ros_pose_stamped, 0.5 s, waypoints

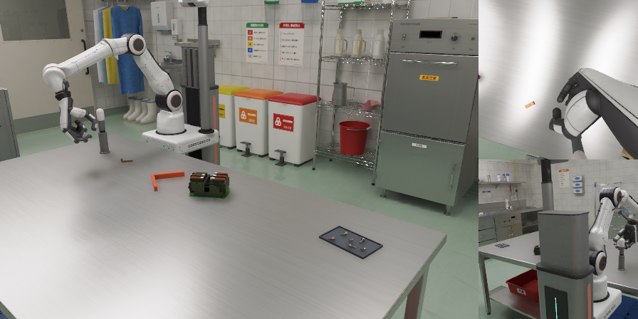R 569 92 125, -69 41 -60, 63 -7 -77, 6, tips 25 47 155, 25 87 156, 8 62 105, -14 57 94, -30 55 85. Base. Camera 1454 1709 598, -71 -62 -33, -65 76 -1
pose: {position: {x: 0.5691, y: 0.0924, z: 0.1249}, orientation: {x: -0.713, y: -0.540, z: 0.169, w: 0.414}}
gripper: {position: 0.0063}
thumb: {thumb_x: 0.0245, thumb_y: 0.0465, thumb_z: 0.1549}
index: {index_x: 0.0254, index_y: 0.0868, index_z: 0.1565}
middle: {middle_x: 0.0084, middle_y: 0.0615, middle_z: 0.1052}
ring: {ring_x: -0.0139, ring_y: 0.0568, ring_z: 0.0941}
little: {little_x: -0.0299, little_y: 0.0554, little_z: 0.0847}
base: {forward: 0.0000, left: 0.0000, turn_left: 0.000}

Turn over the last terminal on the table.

pose: {position: {x: 0.5499, y: 0.1219, z: 0.1118}, orientation: {x: -0.793, y: -0.305, z: 0.261, w: 0.458}}
gripper: {position: 0.0062}
thumb: {thumb_x: 0.0246, thumb_y: 0.0470, thumb_z: 0.1549}
index: {index_x: 0.0254, index_y: 0.0864, index_z: 0.1564}
middle: {middle_x: 0.0083, middle_y: 0.0615, middle_z: 0.1053}
ring: {ring_x: -0.0139, ring_y: 0.0568, ring_z: 0.0937}
little: {little_x: -0.0298, little_y: 0.0554, little_z: 0.0841}
base: {forward: -0.0002, left: -0.0002, turn_left: 0.000}
